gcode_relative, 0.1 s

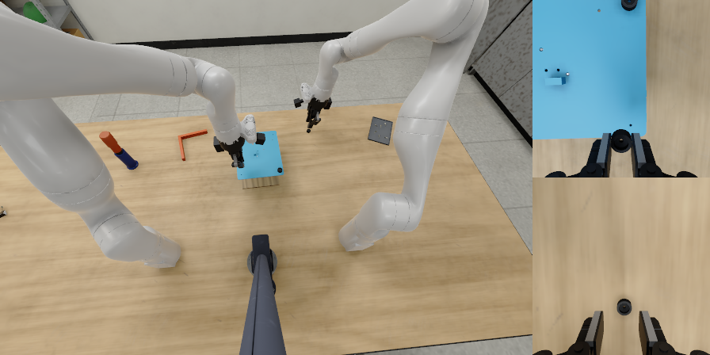R 561 -255 77, -1 10 -99, 100 0 -1, 31. L 307 49 189, 0 -10 -100, -100 -1 0, 17. Camera -96 -5 807, 47 -4 -88, -8 -100 0

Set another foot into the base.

T1 G91 G1 X1.4 Y-1.4 Z-7.3 A-1.1 B0.0 C0.0 S30.6
T2 G91 G1 X-1.1 Y0.7 Z-8.1 A0.7 B0.0 C-0.2 S12.1
